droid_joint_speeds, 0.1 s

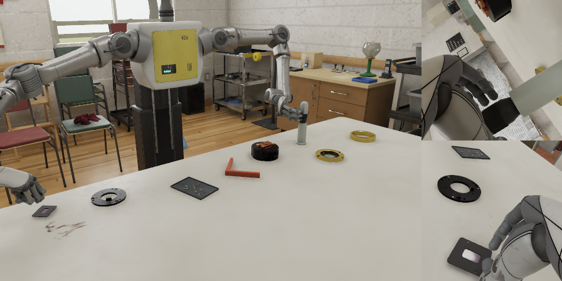R joints 10 78 -22 56 130 -80 -83, 403 -679 50, -14 21 -97, 64 76 7, 5, tips 17 36 123, 19 66 124, 7 47 80, -11 44 71. L joints 11 93 -75 110 -95 -56 81, 455 459 138, 93 34 -11, -34 94 4, 54, tips 13 -16 134, 25 -86 136, 7 -86 135, -11 -86 132. Torso joints 737. Base. Camera 1480 -739 583, -78 52 -35, 56 83 -2

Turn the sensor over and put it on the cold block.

[0.00, 0.00, 0.00, 0.00, 0.00, 0.00, 0.00, 0.96, 0.000, 0.000, 0.000, 0.000, 0.000, 0.000, 0.000, 0.000, 0.000, 0.000, 0.000, 0.000, -0.05, 0.00, -0.02, 0.05, 0.00, -0.06, -0.06, 0.45, -0.003, 0.018, 0.000, 0.000, -0.016, 0.000, 0.000, -0.010, 0.000, 0.000, -0.010, 0.000, 0.000, 0.000, 0.000, 0.00]
